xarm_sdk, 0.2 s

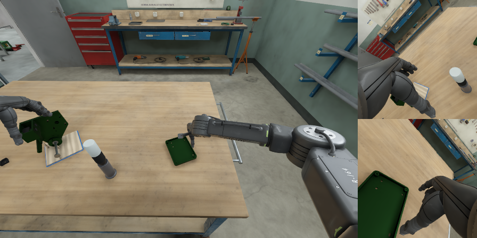R 564 -54 72, -1 0 -100, 99 15 -1, 58, tips 13 -9 103, 13 87 104, 5 37 62, -8 34 55, -18 32 51. L 387 384 339, 0 0 -100, -100 0 0, 81, tips 13 10 103, 18 -89 104, 3 -90 105, -11 -90 102, -24 -88 86. Base. Camera 135 2 608, 72 0 -69, 0 -100 0
right.set_servo_cartesian([564.1, -54.5, 72.0, -179.5, 0.2, 98.4])
right.set_gripper_position(611)
right.move_thumb(12.8, -8.6, 103.3)
right.move_index(12.8, 87.3, 104.1)
right.move_middle(4.9, 36.6, 62.4)
right.move_ring(-8.4, 33.7, 55.4)
right.move_little(-17.7, 32.5, 50.6)
left.set_servo_cartesian([387.4, 383.8, 338.6, 180.0, -0.1, -90.1])
left.set_gripper_position(850)
left.move_thumb(12.6, 10.4, 103.3)
left.move_index(17.7, -89.1, 104.2)
left.move_middle(3.4, -89.6, 105.2)
left.move_ring(-10.6, -90.1, 102.1)
left.move_little(-23.7, -87.9, 85.7)
base.move(0.0, 0.0, 0.0)

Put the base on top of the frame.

right.set_servo_cartesian([564.0, -55.1, 61.7, -179.5, 0.2, 98.4])
right.set_gripper_position(615)
right.move_middle(5.5, 36.2, 63.1)
right.move_ring(-8.5, 33.7, 55.5)
right.move_little(-17.5, 32.4, 50.6)
left.set_servo_cartesian([387.5, 383.9, 338.5, 180.0, -0.1, -90.1])
